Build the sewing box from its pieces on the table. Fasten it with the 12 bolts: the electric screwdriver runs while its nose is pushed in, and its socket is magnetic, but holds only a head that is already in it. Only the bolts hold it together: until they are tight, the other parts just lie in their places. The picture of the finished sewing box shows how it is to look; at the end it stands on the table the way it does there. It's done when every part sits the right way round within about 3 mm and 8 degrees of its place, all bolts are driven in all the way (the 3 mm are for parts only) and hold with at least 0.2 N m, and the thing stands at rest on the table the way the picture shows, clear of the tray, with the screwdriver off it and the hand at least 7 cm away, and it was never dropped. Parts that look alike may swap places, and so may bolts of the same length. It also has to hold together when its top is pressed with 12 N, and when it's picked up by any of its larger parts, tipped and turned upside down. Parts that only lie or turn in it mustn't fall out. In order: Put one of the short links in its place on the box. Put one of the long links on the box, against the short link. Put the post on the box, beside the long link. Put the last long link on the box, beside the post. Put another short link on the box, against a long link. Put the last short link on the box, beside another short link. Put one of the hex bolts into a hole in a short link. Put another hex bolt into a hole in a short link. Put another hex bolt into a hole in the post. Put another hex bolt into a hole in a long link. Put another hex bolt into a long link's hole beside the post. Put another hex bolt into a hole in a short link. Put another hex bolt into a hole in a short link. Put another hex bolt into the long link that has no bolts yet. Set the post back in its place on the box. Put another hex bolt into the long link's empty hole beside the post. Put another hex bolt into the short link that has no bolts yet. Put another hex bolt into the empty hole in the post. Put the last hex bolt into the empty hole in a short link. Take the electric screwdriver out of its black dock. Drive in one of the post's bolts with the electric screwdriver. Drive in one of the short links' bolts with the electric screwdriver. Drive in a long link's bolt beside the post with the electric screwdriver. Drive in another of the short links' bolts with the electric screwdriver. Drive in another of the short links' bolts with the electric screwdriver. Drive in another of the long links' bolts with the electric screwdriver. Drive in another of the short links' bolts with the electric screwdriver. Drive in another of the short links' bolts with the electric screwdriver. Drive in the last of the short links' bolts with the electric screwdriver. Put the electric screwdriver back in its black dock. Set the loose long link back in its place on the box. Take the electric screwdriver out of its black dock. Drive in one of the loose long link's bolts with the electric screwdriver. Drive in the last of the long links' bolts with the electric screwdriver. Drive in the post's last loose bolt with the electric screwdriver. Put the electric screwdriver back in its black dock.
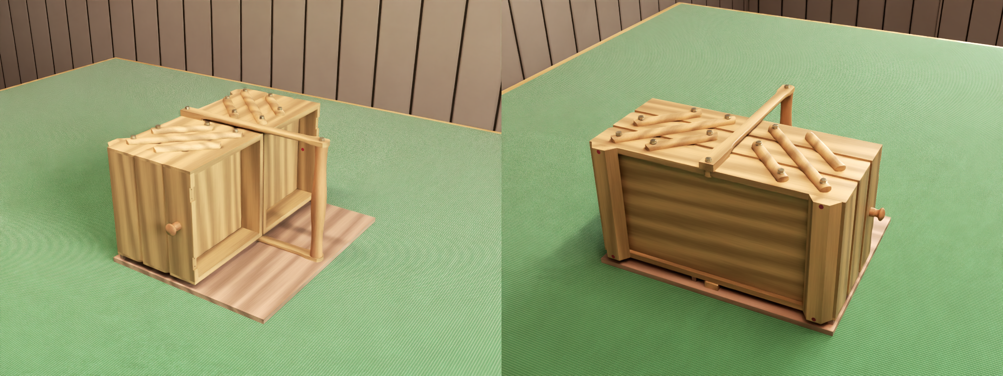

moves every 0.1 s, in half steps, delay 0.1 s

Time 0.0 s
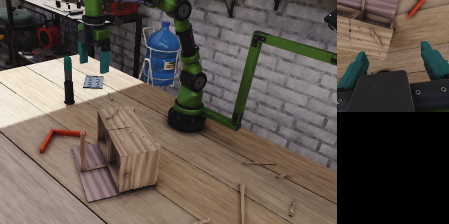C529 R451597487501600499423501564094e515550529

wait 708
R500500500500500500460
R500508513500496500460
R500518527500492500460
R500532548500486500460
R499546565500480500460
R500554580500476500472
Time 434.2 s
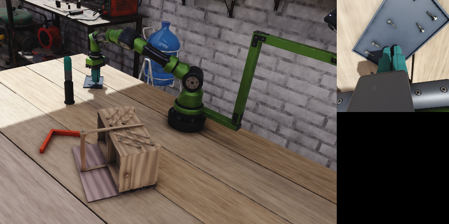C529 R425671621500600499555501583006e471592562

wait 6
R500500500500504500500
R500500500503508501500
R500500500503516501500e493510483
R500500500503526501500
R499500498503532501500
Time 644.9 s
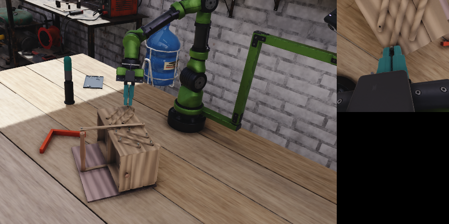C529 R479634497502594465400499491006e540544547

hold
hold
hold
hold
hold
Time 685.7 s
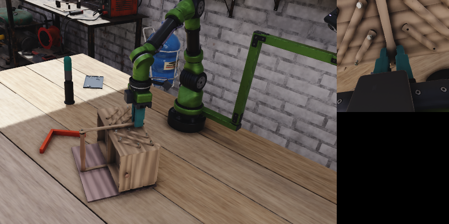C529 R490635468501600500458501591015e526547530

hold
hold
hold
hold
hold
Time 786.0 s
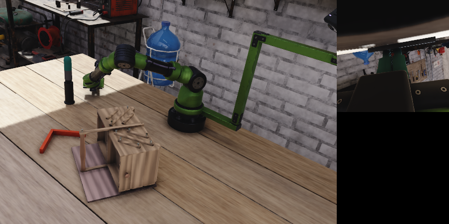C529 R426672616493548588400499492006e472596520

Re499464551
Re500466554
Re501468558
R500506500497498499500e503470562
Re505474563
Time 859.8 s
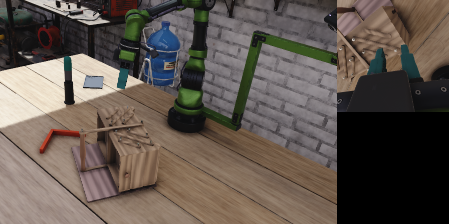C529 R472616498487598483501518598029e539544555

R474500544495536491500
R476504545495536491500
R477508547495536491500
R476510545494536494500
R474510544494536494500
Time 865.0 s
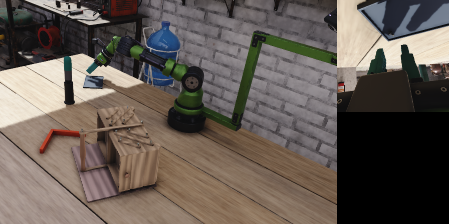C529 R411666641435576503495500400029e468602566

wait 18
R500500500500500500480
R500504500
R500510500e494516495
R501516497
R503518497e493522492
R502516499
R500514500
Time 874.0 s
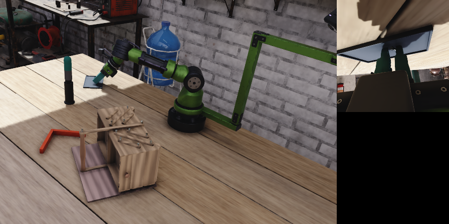C529 R423673624435576503495500400012e466601550

R501480497499500504517
R506476498498496513500
R508480498494492523500
R512488498496492528500
R512490498499494532500
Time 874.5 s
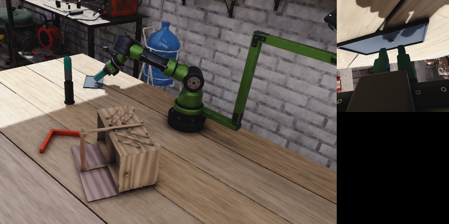C529 R424668623426568499499497400026e467597553

R511492501501496529500
R509490501503498524500
R504492501503498518500e499508511
R504496501502500512500
R503500501500500506500e496514501
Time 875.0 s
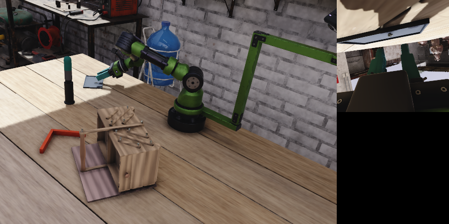C529 R426666624413550498502499400029e469596559

hold
hold
hold
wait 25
R500500500501500502483
R497502499501496502500
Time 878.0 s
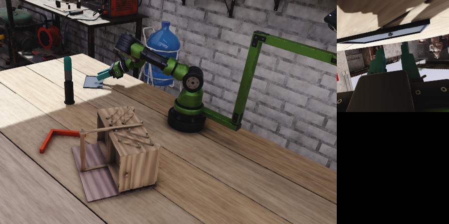C529 R427666624412548498502499400029e468598559

R497506499500490500500e496518508
R496510499500484500500e494534514
R496512501500478500500e494542523
R496512501500476500500e496540526
R496512499500480500500
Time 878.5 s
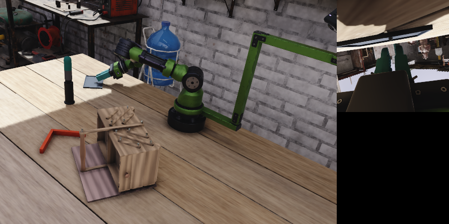C529 R426668624413548486515499401012e467603563

R496512499500486500500e498526515
R496510499500490500500e495528506
R496510501
R496510499e496524495
R496510499
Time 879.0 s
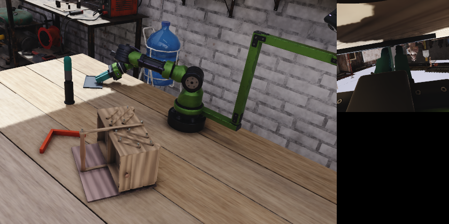C529 R425671624415548478525499403012e466611566

R493508498e495526491
R496506499
hold
hold
R502504499499500498488
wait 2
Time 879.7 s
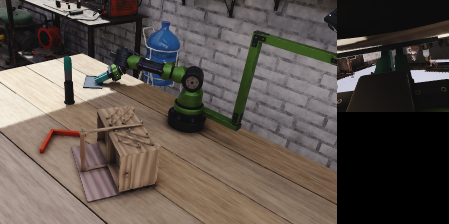C529 R424672624415547478525499403012e465615565

R499504498
hold
hold
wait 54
R501492497
R501474497
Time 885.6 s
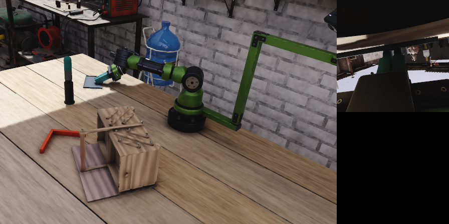C529 R424672623415548478525499403006e465615565

R507456477501492497500
R521452447504480492500e502450472
R527450427503470491500
R530450413503464491500
R530452409504462492500
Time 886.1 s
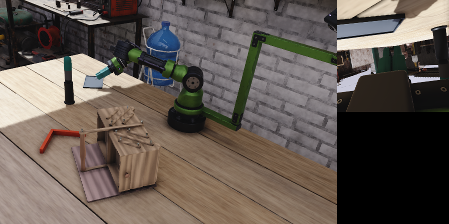C529 R428660612422553467539500408006e466604560

R531458413504462492500
R531462419505460494500
R531464423505460496500
R530464428505460496500e530444476
R529466430508460498500
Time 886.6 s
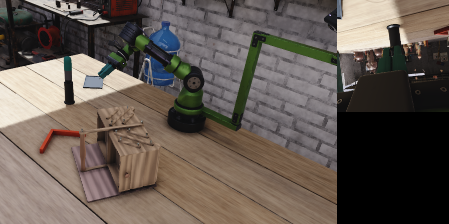C529 R436650590440558446568502427006e473584552

R527468433508460500500
R528468435506460500500
R527468437506460500500
R526468442507462502500
R523468445508462504500
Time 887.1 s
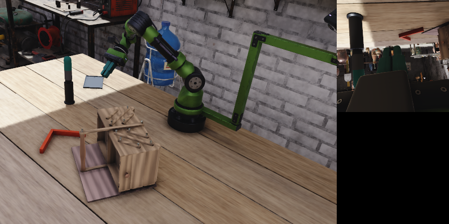C529 R444641573462563432589506455006e482571545

R523470447506462506500
R524472449506462506500
R524472449508464506500e535472477
R522472449509464508500
R522472451507462508500
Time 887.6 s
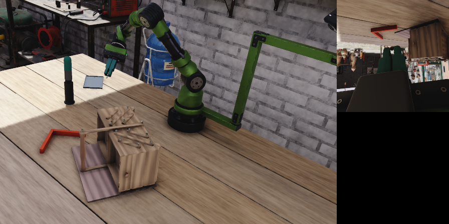C529 R450633558482567428598514488006e492562539

R521474452507462510500
R517476453507464510500
R517478455507466510500
R518476457508464512500
R520476456508464512500
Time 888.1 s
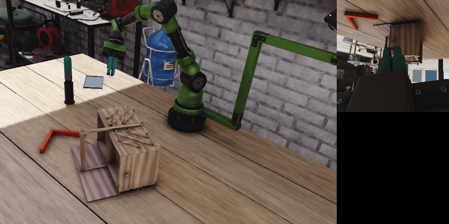C529 R455627546500571430595523523006e503555535

R520476458508464512500
R519478459509466514500
R517480461509466514500e543484497
R517480461509466514500
R518480463510466513500
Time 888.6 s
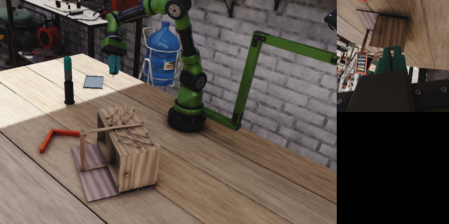C529 R461621535512578438579531554006e515549534

R516482464511468515500
R516484464509468516500
R516486466507466517500
R515486466507466517500
R514488464507468517500
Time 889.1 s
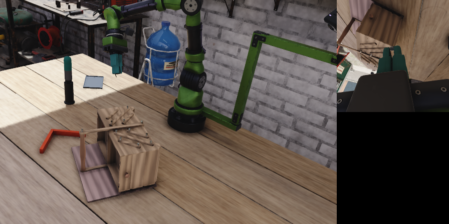C529 R465616525517585450553535577006e527545538

R514490464507468517500
R515492466505468517500
R513494467505468517500
R515496466506468519500
R516498466504466520500
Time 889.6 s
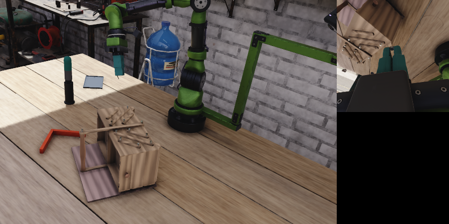C529 R469614516516591461522535591006e534544546

R516500466502466520500
R516504466502468518500
R516506466502468518500
R516506464502468520500
R516510464503468522500
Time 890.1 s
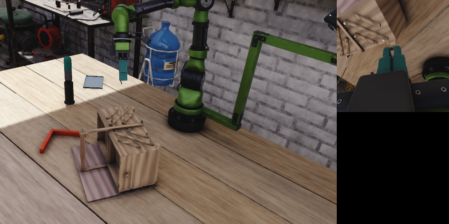C529 R473615507510594467486534593006e538544553

R516514466500470521500
R517518467500470521500
R519520467501470523500
R520518469503470524500
R520516469503470524500
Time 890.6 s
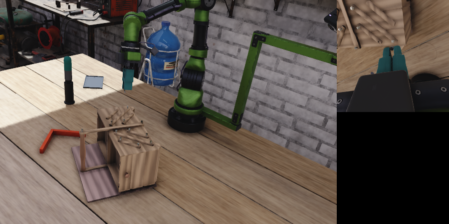C529 R478620498499595470454526585006e539545558

R520518469503470522500e500504519
R522520470503470522500
R521518473501472523500
R518518476501476523500
R514522479501480516500
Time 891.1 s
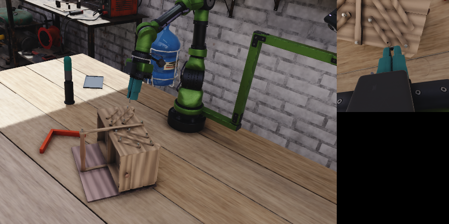C529 R483624490486595470429511570006e540546562

R509526482502486512500
R505528490500492506500
R503528497
R501518502
R501508502
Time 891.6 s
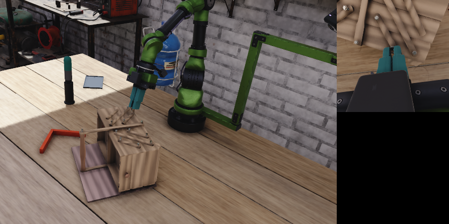C529 R485631487482593470422505563006e539545560

hold
R500500500501500502500
hold
hold
hold
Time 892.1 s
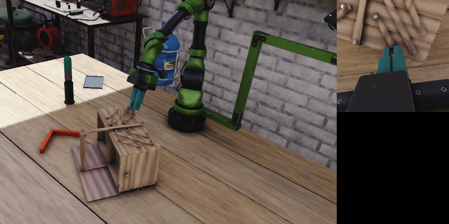C529 R485632487481593470422505563006e539545560

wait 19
R502502499
R502504499
hold
R500504500
R500506500
hold
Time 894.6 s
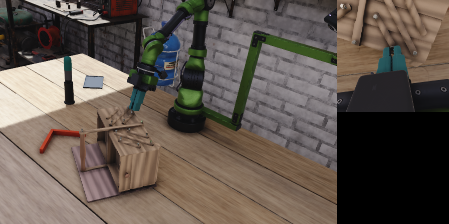C529 R485633487481593470422505563006e539545560

R500502500
R500502500
hold
R499502498
R499504498
R500504500
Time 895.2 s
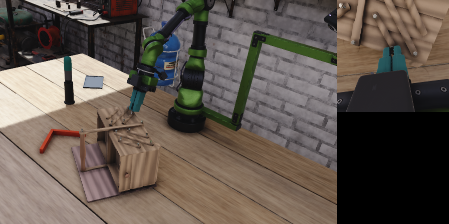C529 R485633487481593470422505563006e539545559

hold
R501504502
hold
hold
R500500500
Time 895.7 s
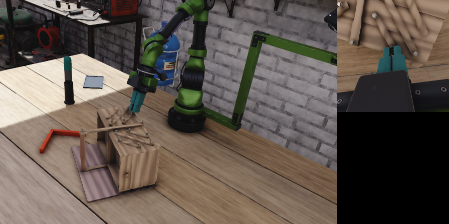C529 R485634487481593470422505563006e539545559

hold
hold
hold
hold
hold
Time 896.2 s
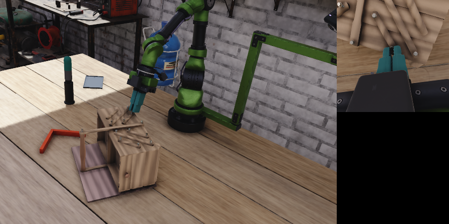C529 R485634487481593470422505563006e539545559

R500500500500500500514
R500500500500500500508
hold
hold
hold
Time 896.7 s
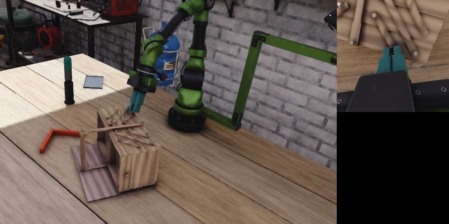C529 R485634487481593470422505563011e539545559

hold
hold
hold
hold
hold
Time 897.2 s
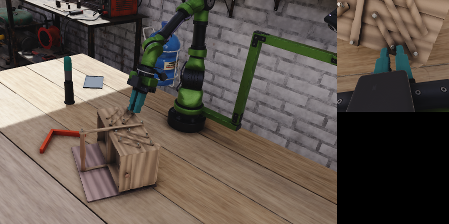C529 R485634487481593470422505563014e539545559

hold
hold
hold
hold
hold
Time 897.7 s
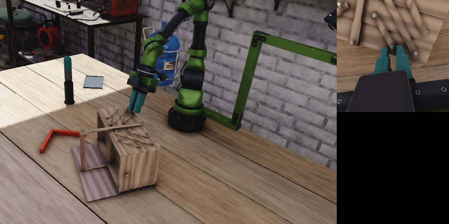C529 R485634487481593470422505563014e539545559

hold
hold
hold
hold
hold
